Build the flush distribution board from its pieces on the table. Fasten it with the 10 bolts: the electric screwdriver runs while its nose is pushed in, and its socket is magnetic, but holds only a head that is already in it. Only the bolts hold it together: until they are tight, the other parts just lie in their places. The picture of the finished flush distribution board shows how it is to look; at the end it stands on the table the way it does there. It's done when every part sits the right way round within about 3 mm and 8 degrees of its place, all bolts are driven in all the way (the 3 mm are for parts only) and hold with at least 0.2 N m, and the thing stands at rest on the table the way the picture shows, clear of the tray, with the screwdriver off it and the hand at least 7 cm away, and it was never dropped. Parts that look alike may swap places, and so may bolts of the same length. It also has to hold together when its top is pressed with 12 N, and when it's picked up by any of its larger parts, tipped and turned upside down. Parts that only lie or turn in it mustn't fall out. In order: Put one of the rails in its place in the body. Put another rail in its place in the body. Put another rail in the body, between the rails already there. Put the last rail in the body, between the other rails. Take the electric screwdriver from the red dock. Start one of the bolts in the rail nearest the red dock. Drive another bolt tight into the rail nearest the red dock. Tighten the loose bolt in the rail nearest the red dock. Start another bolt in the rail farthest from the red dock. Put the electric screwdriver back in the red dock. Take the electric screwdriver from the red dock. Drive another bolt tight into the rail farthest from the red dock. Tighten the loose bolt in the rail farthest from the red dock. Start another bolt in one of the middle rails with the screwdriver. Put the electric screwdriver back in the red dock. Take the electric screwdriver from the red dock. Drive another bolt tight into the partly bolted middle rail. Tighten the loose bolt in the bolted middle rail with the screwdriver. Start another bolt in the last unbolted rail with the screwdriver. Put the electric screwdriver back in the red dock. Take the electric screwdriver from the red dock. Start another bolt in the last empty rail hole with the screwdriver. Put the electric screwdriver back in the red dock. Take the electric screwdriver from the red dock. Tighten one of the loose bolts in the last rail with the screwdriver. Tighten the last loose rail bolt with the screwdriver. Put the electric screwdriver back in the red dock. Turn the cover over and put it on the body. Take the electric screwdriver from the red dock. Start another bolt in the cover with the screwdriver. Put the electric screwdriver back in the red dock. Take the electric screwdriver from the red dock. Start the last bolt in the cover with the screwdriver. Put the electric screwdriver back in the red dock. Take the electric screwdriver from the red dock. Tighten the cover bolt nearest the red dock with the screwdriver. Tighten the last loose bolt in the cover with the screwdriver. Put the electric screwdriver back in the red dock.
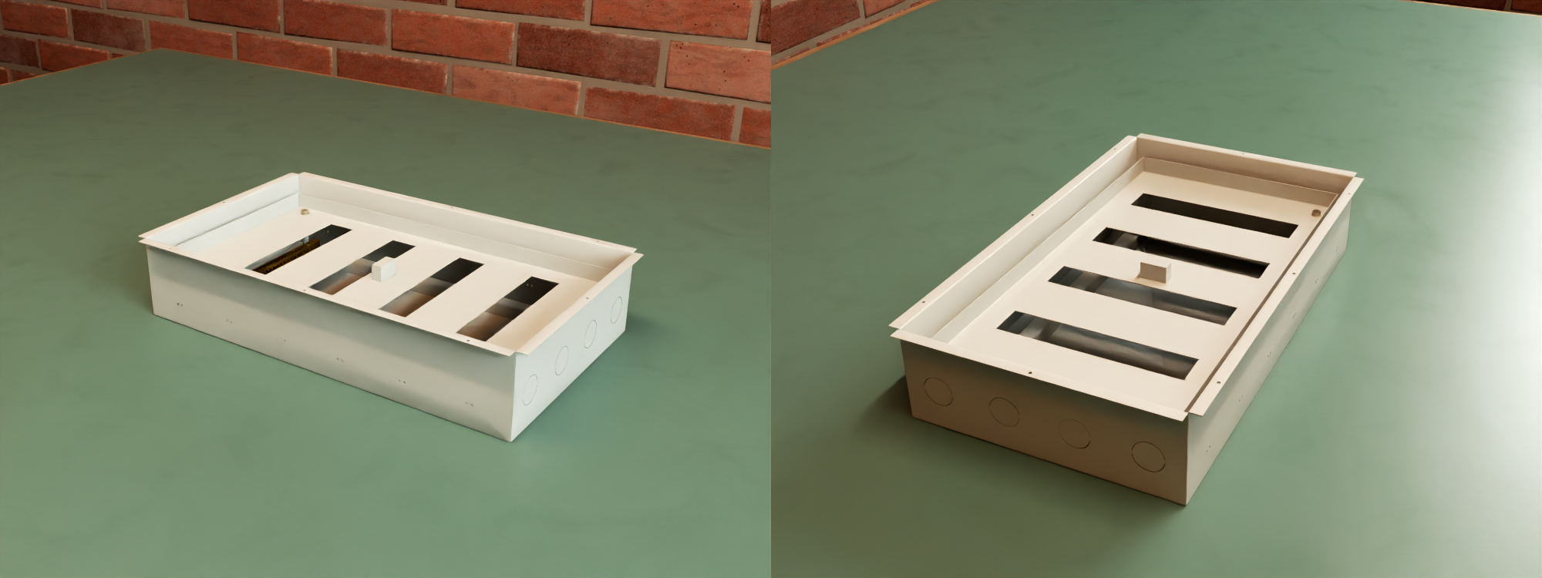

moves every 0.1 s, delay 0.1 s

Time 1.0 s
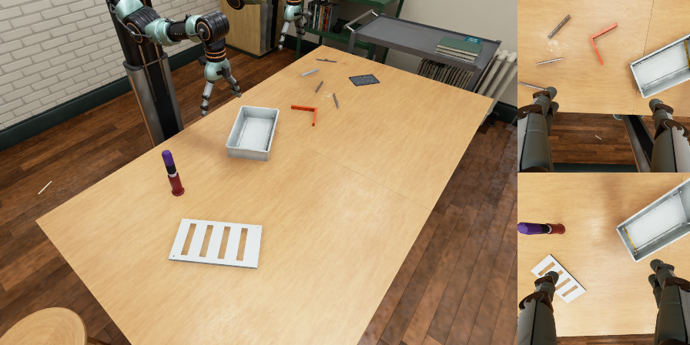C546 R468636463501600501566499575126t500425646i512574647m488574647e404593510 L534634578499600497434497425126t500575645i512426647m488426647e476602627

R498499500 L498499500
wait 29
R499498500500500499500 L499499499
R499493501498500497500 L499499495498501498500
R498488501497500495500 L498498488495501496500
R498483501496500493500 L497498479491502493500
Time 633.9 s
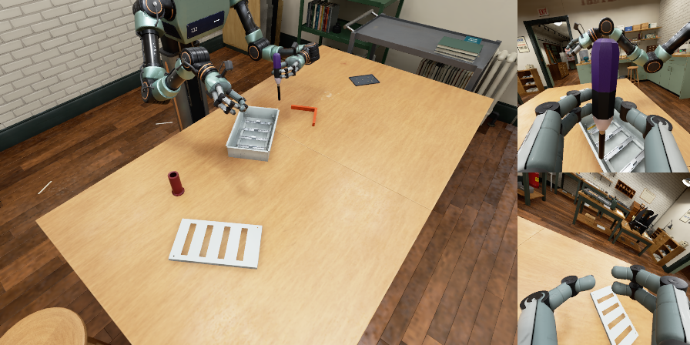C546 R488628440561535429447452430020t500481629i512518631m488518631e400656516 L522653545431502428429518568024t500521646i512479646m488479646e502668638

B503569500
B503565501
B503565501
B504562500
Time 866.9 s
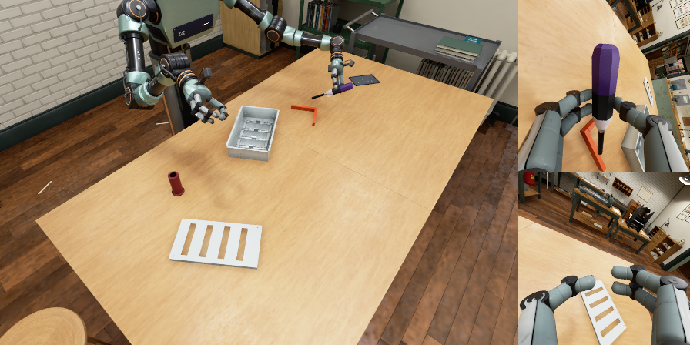C546 R468628424560535428446452431020t500481629i512518631m488518631e381656502 L589687566493550413448424460024t500520646i512479646m488479646e518647642

B496449500
B496456500
B496463500
B497469500
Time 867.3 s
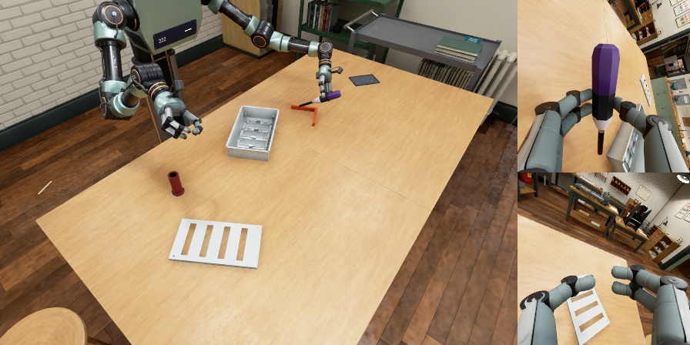C546 R451628409560535428446452431020t500481629i512518631m488518631e365656486 L572687550493550413448424460024t500520646i512479646m488479646e502647626

B498476500
B499483500
B499491500
hold
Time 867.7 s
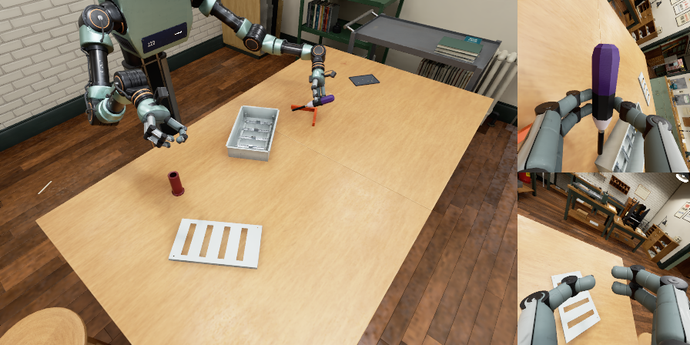C546 R443628401560535428446452431020t500481629i512518631m488518631e357656479 L564687542493550413448424460024t500520646i512479646m488479646e494647619

hold
hold
hold
hold
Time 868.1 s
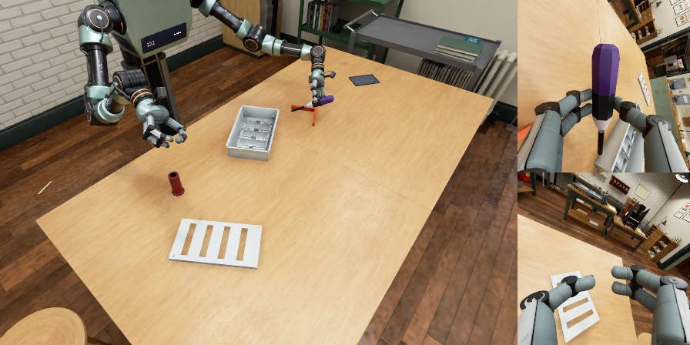C546 R444628401560535428446452431020t500481629i512518631m488518631e356656478 L564687542493549413448424461024t500520646i512479646m488479646e493647618

hold
hold
L499498501
hold
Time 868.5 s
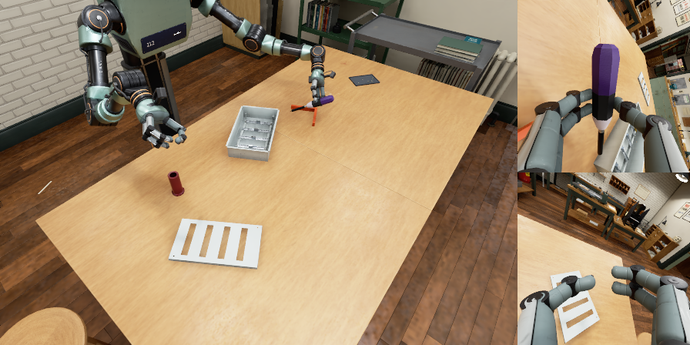C546 R443628401560535428446452431020t500481629i512518631m488518631e356656478 L564687542493550413448424461024t500520646i512479646m488479646e493647618

hold
hold
hold
hold
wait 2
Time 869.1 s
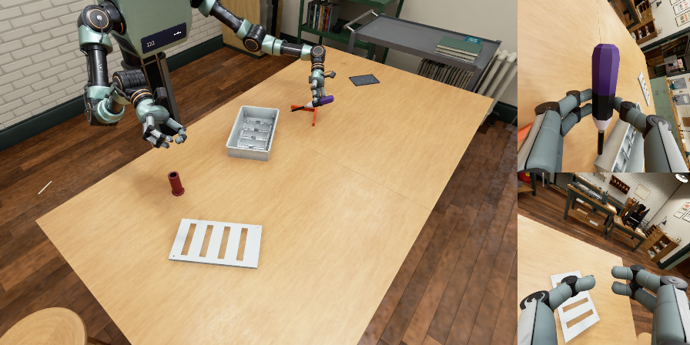C546 R443628401560535428446452431020t500481629i512518631m488518631e356656478 L564687542493550413448424461024t500520646i512479646m488479646e493647618

hold
hold
hold
hold
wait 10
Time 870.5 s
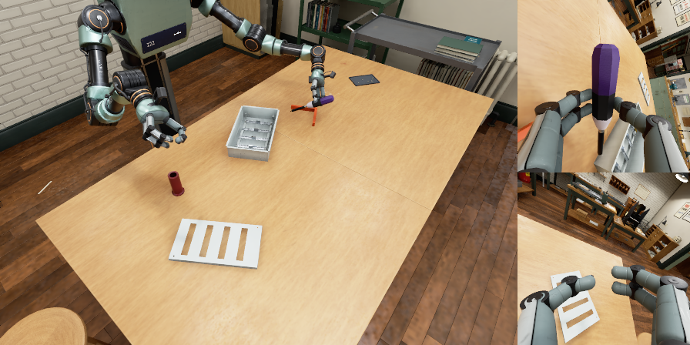C546 R443628401560535428446452431020t500481629i512518631m488518631e356656478 L564687542493550413448424461024t500520646i512479646m488479646e493647618

hold
hold
hold
hold
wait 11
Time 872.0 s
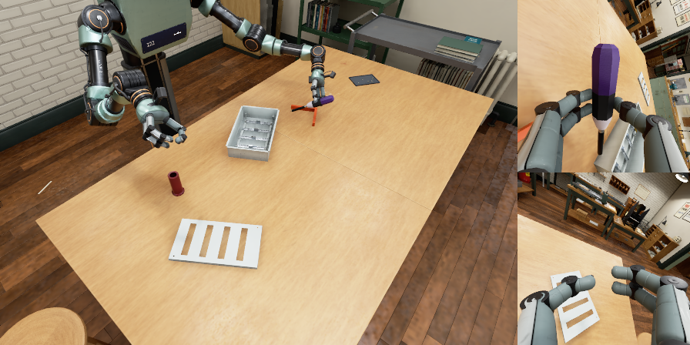C546 R443628401560535428446452431020t500481629i512518631m488518631e356656478 L564687542493550413448424461024t500520646i512479646m488479646e493647618

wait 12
L498497500
L496496498499502498500
L493494494498504495500
L489490489496506492500
L485486485494509489500
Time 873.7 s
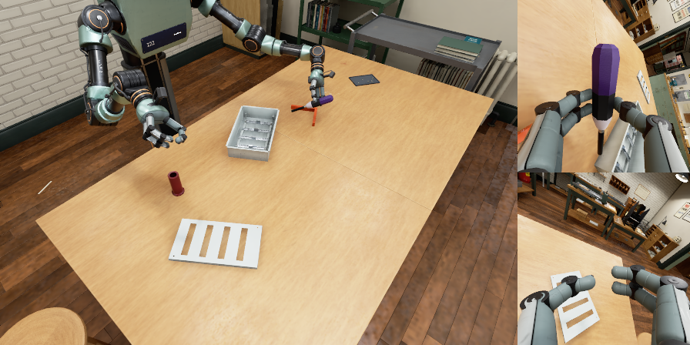C546 R443628401560535428446452431020t500481629i512518631m488518631e356656478 L563686540492548413443426464024t500520646i512479646m488479646e493647618

L481483482492512487500
L476482480491514485500
L473482481490514485500
L471481482489514485500
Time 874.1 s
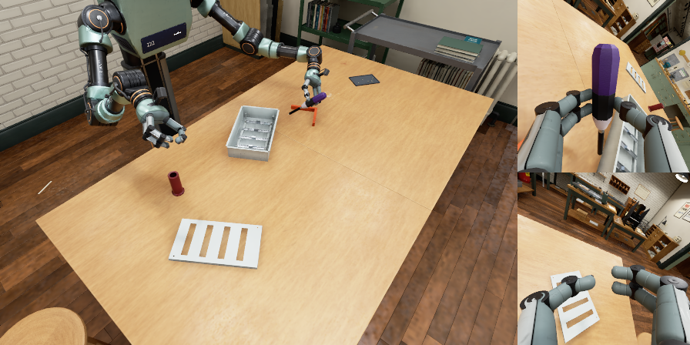C546 R443628401560535428446452431020t500481629i512518631m488518631e356656478 L554679532485540410424437485024t500520646i512479646m488479646e490651617

L469482485489514486500
L468482487489514486500
L466483489488514486500
L465483491488514486500
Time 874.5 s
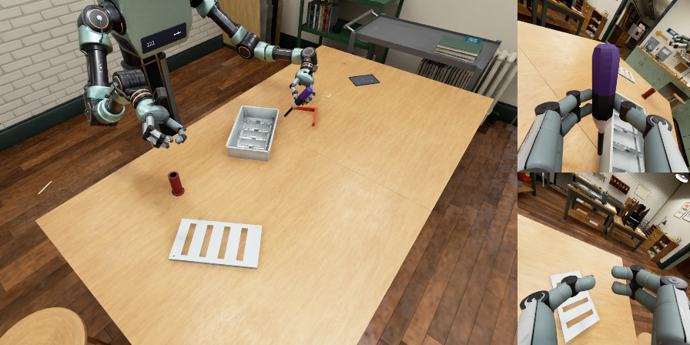C546 R443628401560535428446452431020t500481629i512518631m488518631e356656478 L540672525473529408411455511024t500520646i512479646m488479646e485655617

L464486495488513487500
L463489498487513487500
L463492502486514487500
L465494504487513488500
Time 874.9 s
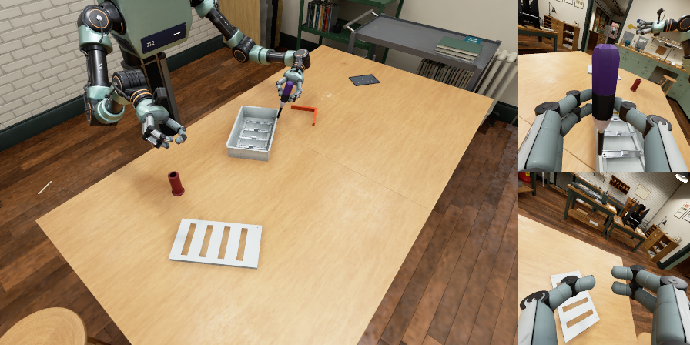C546 R443628401560535428446452431020t500481629i512518631m488518631e356656478 L524667523460519410409479536024t500520646i512479646m488479646e480661618

L470502505489510490500
L475512505490508492500
L483520505493505495500
L491524504497503498500
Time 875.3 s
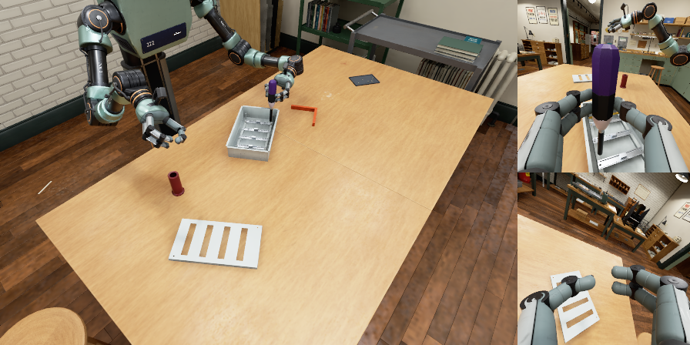C546 R443628401560535428446452431020t500481629i512518631m488518631e356656478 L512670525450511414414498550024t500520646i512479646m488479646e475665620

L496524502499502499500
L498519500
L499511500
L499504501
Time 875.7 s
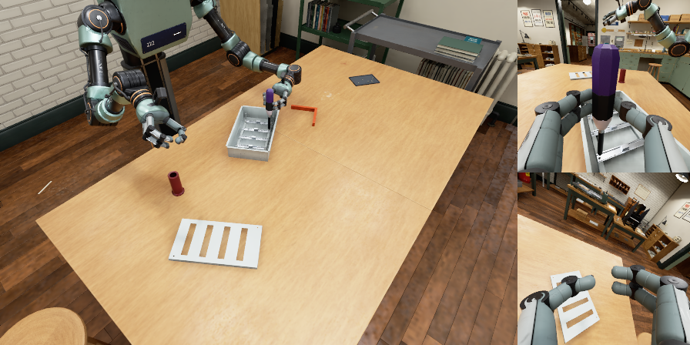C546 R443628401560535428446452431020t500481629i512518631m488518631e356656478 L510680525448510415415500552024t500520646i512479646m488479646e473666618

L499501501
hold
hold
hold
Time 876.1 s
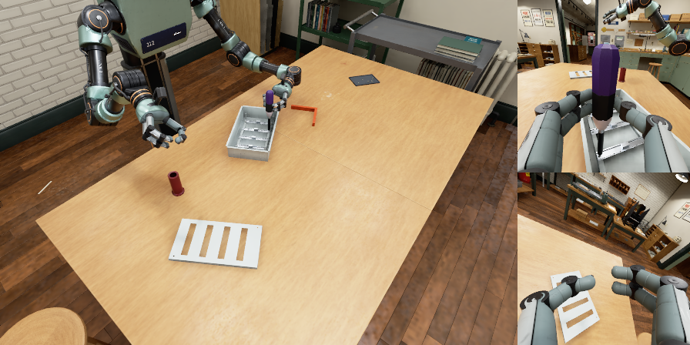C546 R443628401560535428446452431020t500481629i512518631m488518631e356656478 L510681525448510415415500552024t500520646i512479646m488479646e473666618

hold
hold
Lm500518494
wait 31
L499499501
L499501501
